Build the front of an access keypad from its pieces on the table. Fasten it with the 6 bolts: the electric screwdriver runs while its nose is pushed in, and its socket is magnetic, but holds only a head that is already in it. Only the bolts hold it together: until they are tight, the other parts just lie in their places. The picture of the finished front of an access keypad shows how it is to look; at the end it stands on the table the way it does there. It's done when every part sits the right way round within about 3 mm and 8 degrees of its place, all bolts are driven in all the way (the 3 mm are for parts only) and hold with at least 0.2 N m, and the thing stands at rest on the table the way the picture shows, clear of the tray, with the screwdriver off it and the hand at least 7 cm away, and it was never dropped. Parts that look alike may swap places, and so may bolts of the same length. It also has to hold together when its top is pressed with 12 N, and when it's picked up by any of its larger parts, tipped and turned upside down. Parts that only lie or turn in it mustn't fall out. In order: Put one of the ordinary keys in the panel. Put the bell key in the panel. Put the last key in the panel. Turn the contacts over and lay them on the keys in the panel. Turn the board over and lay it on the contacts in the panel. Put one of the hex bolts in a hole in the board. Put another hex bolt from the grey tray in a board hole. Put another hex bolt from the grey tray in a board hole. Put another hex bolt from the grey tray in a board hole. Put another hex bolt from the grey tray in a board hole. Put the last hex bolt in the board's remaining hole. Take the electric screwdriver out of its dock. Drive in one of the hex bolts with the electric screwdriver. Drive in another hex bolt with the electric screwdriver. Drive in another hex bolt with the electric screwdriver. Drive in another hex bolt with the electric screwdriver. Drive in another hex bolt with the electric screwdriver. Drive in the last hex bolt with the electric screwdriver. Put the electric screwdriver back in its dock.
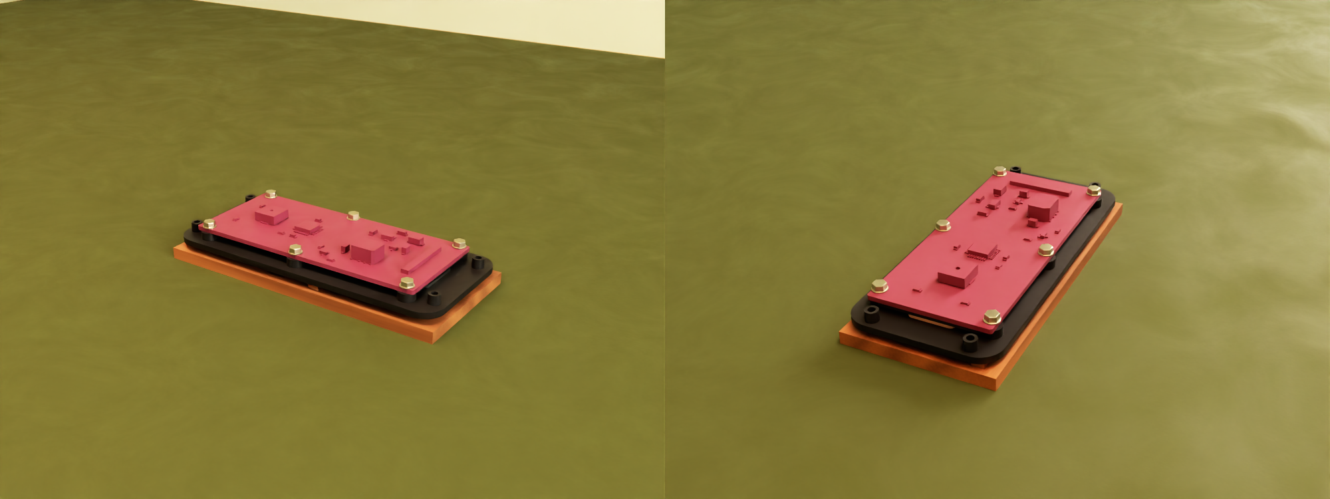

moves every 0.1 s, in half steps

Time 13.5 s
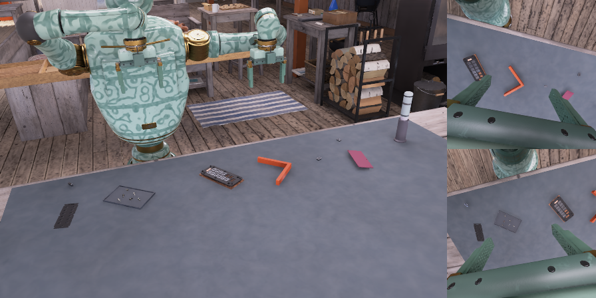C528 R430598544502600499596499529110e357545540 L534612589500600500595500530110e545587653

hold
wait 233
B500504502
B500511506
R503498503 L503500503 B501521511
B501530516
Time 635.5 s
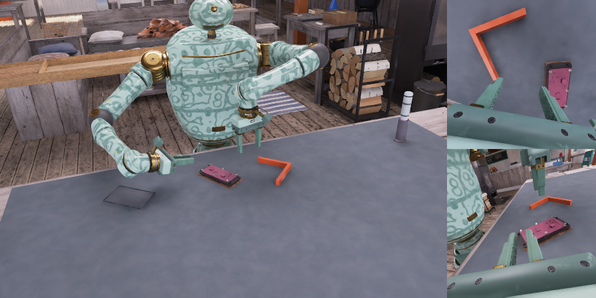C528 R462666548583525550551500414018e378637579 L513661555499600501415500447068e576589589

R511502499496496504500 L510494504499502501500
R524506497492490509503 L520486507499506504500
R548514495487480515500 L542474513499514510500
R569524492481472521500 L562464521497520516503
R577530489479468524500 L579454525494522519500
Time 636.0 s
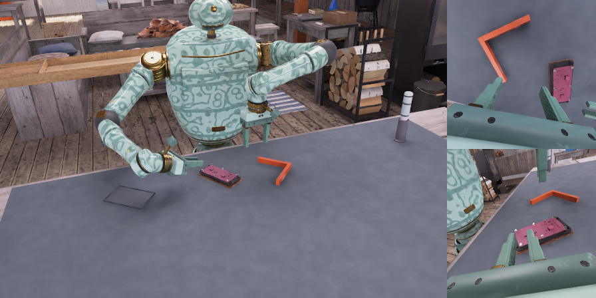C528 R472669546573537557562499422021e389636571 L522656558492600499411493455071e587587596

R570532488483468522500 L585450528492524517495
R548530489488478516500 L584450527492526517500
R524528492493488507505 L585452525492528517500
R508518497 L586450526492528517500
L585448528490526518500
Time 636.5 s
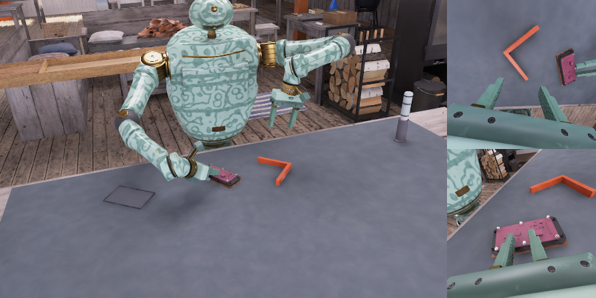C528 R483676544557550565575500434026e407633562 L544643565475597495406475478066e608587621

R499500501499500501500 L587450529491526516500
L588456531491526513500
L591460530489526509503
R500498500500500500503 L594462533488526508497
L597464533490526505500
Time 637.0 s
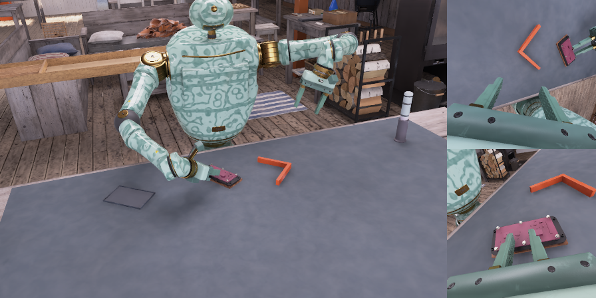C528 R483676544556551565576500434029e407633562 L568631573462592492407462505063e618592644

R500498500499500499494 L597470530490526502500
R499500501 L601472528490528499500
L601472528490528496500
L601472528490528496500
L601474528490526496497
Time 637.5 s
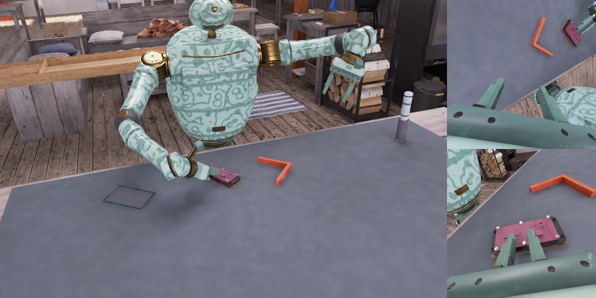C528 R483676544557551565576499434023e407633562 L594623582460591492412464531063e619595656

L602480530491526495507
L605484532492528491500e499490513
Re501498499 L602486533492528488500
L601486531492528485500e499486499
R500502500e497506497 L604494528495528482500
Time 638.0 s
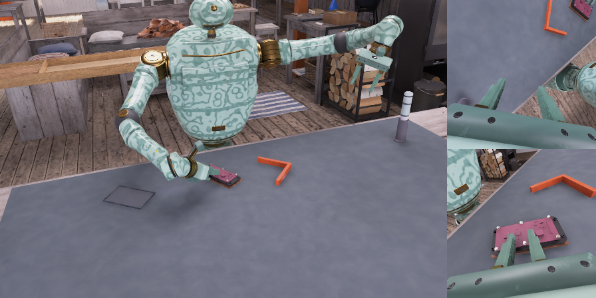C528 R483677544557551565575500434023e407633563 L621619590465593493420474555060e619594658

R501496499500500500500 L608496529496528478500e497478492
Re497506497 L609502534497528476503
L609500534499530475497e495474488
L609504534501530474500
L611498532501530472500
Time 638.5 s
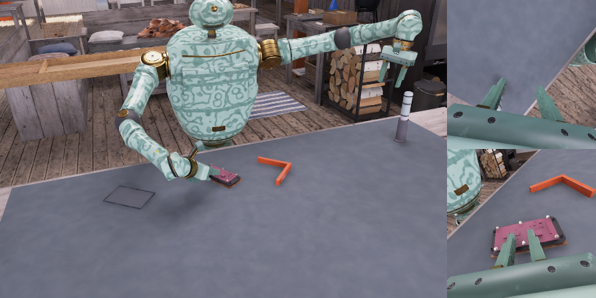C528 R483676543557551565575500434023e407633562 L649620599482598497435491575057e618589656

L607502534501528474500
L598502529503526479500
L573500520503518481500
L547498513502512486503
L523496507
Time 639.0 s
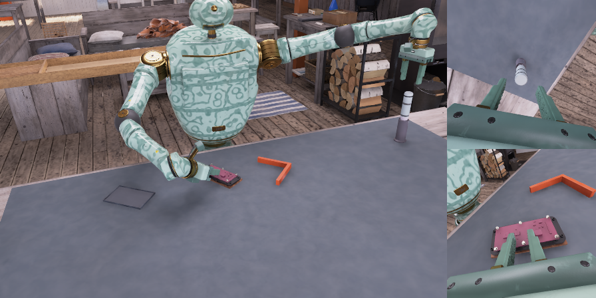C528 R483676544556551565575500434023e407633562 L671621606498600500450499587060e617585648

L509498502501502496496
L503498500501500499500
hold
hold
hold
hold
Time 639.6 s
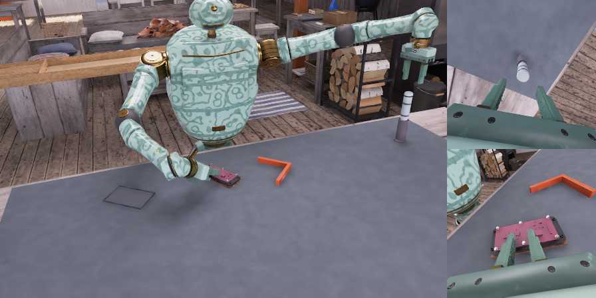C528 R483676544556551565575500434023e407633562 L672620606500600501451499587056e617584647

hold
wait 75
L499502501
L496514502
L495528503
L495550506
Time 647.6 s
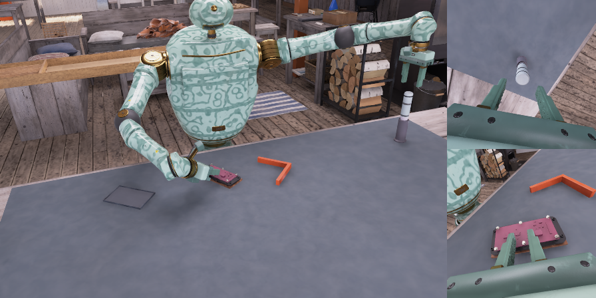C528 R483676544557551565575500434023e407633562 L671625606500600501451499587056e617586649

L496566504
L497574503
L500574503
L500574503
L499570504
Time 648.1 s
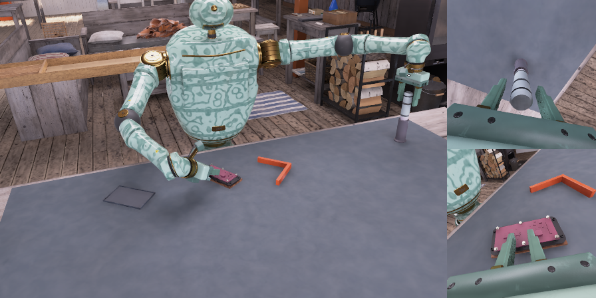C528 R483676544556551565575500434023e407633562 L671645607500600502451498587056e619595655

L499552501
L499532501
L500514500
hold
hold
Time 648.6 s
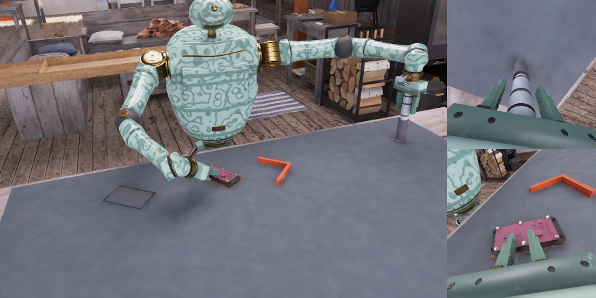C528 R483676544556551565575500434023e407633562 L671651607500600501451499587056e619598656

L499498501499500499460
L499498501500500500460
L499498501500500500460
L499500501500500500490
L499500501500500500490
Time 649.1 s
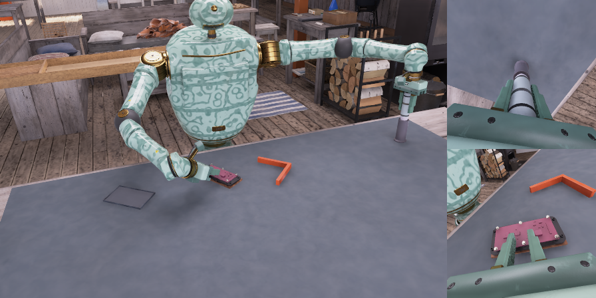C528 R483676544557551565575500434023e407633562 L671651606500600500451500587031e619598656

L499500501501500501490
hold
hold
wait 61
L497494503
L497482503
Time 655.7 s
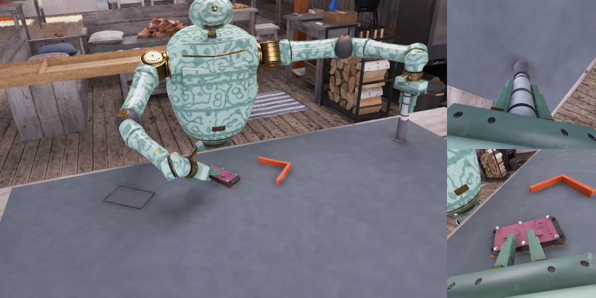C528 R483677543556551565575500434023e407633562 L671651607500600501451499587031e619598656

L497460503
L497432500
L499410499
L500396500
L493398499500498500500
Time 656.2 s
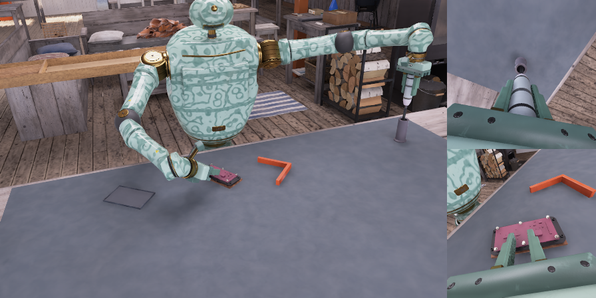C528 R483676544556551565575500434023e407633562 L671631607499600501450499587031e619592654

L477414496500494500500
L453440487500486500500
L422472479500478500500
L402498477500474500500
L395506476500472500500
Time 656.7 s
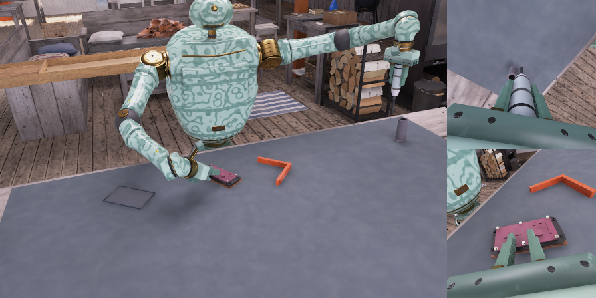C528 R483676544556551565576500434023e407633562 L653622602500600501436499577031e619591659

L394506478499470501500
L392506476499470501500
L394506475499472501500
L395504473500472503500
L394504472500470503500
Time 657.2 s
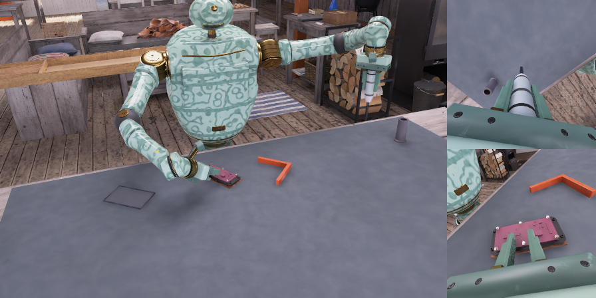C528 R483676544556551565576500434023e407633562 L626624595500600501418499558031e619595662

L392506473499470501500
L390506476499470501500
L391504478499470501500
L392504476500470500500e495478463
L392504476501472501500
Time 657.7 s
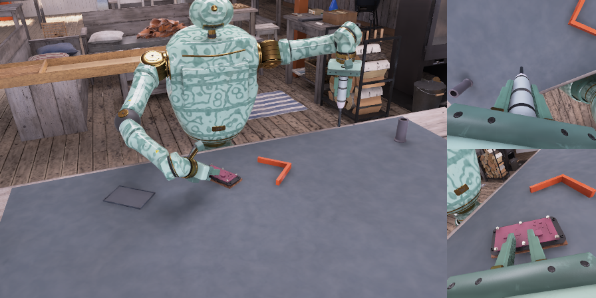C528 R483676544556551565576500434023e407633562 L598626587500600501406500533031e619592655

L392504476499472501500
L392504476499470501500
L392504476499470501500
L395506476500470503500e481480432
L395506476499470501500
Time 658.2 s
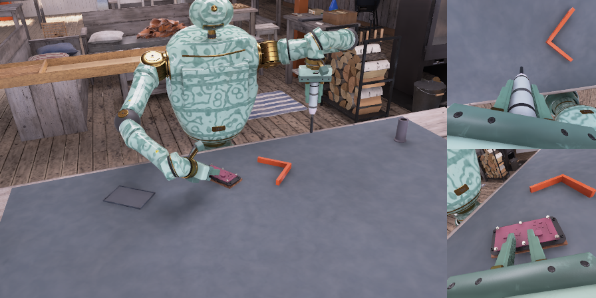C528 R483677544556551565576500434023e407633562 L571628580500600502400500507031e615587639

L392504476499472501500
R499498501 L391504475499472501500
L392506476500470503500
L392508476499470501500
L392506476499470501500
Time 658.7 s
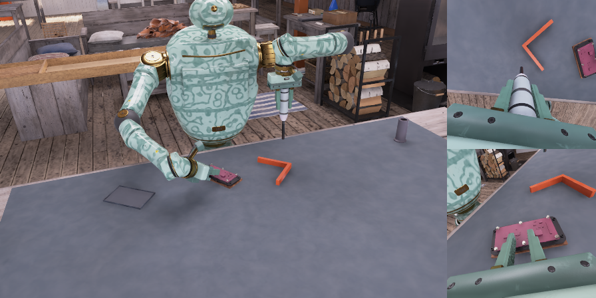C528 R483676544556551565576500434023e407633562 L543631573500600501402500480031e605585616

L392506476499470501500
L392506476499470501500
L392506476499472501500e421494429
L392506476499472501500
L392506476499470501500
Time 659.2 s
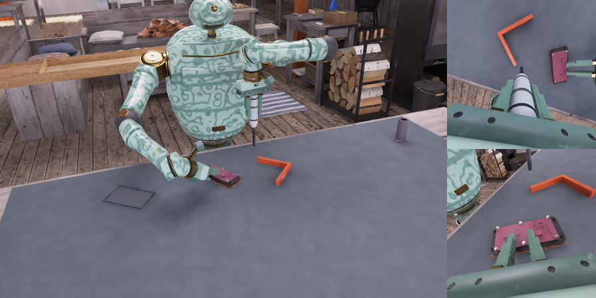C528 R483676544557551565575500434023e407633562 L516633566500600501411500455031e585584596

L394506478500470503500
L392504476500470503500
L391504478499470501500
L391504478499470501500
L391504478499472501500
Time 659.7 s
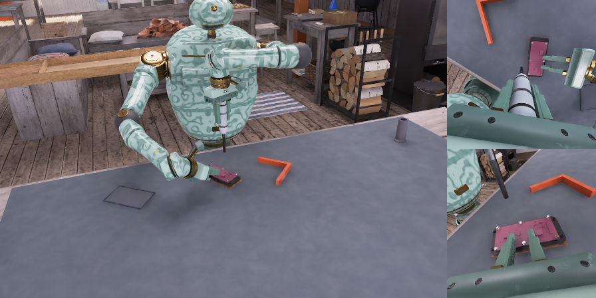C528 R483676544556551565576500434023e407633562 L488635559499600501426500433031e560586584

L400510477499474501500
L416518473499478501500
L436526472499486501500
L456534474
L473532479499498501500
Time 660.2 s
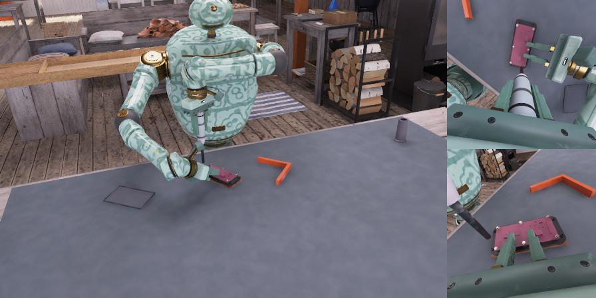C528 R483676544556551565576500434023e407633562 L471642551500600501435500424031e539590581

L487524488
L496514496
hold
hold
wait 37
R501500501 L500500500
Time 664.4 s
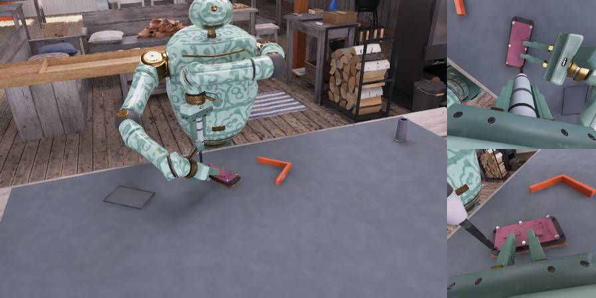C528 R483676544557551565575500434023e407633562 L470645550499600501436500423031e537593580

R501504501 L500506500
L501510499
R500502500 L503508500
L501504501
hold
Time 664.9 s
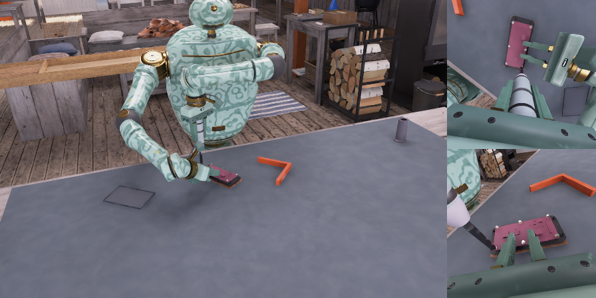C528 R483677543557551565575500434023e408633562 L470647550499600500436500423031e537594580

hold
L501502501
L501504501
L501506501
L501508501
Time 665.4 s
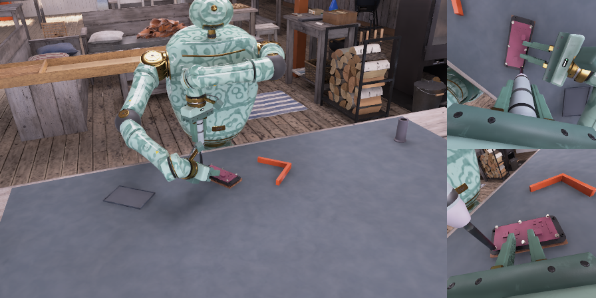C528 R483677543557551565575500434023e408633562 L470647550499600500436499423031e537594580

L503508500
L503510500
hold
hold
L501508501
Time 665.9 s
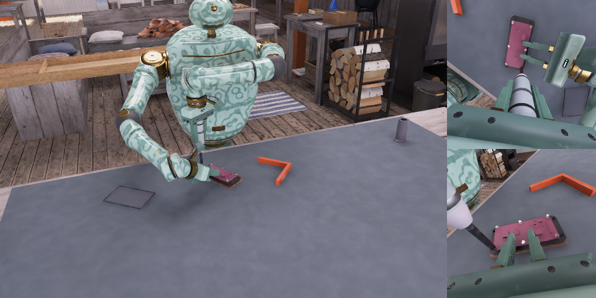C528 R483677543557551565575500434023e408633562 L471647550498600501436499423031e538595580

hold
hold
hold
hold
hold
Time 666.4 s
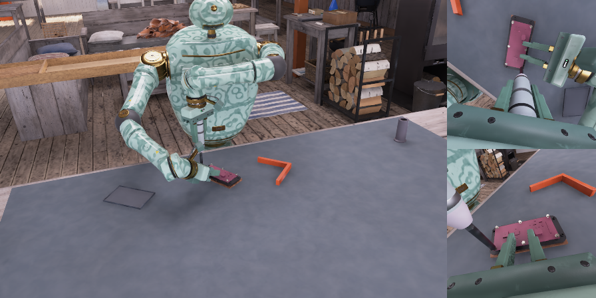C528 R483677544557551565575500434023e408633562 L471647550498600500436499423031e538595580

hold
hold
hold
hold
hold
L501506501
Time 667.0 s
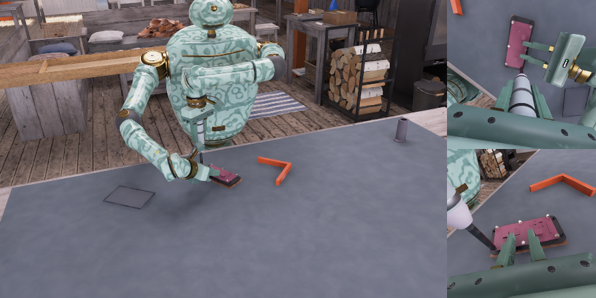C528 R483677543557551565575500434023e408633562 L471647550498600500436499423031e538595580

L500502500
L500498500
L499498501
L497502503
L496502499
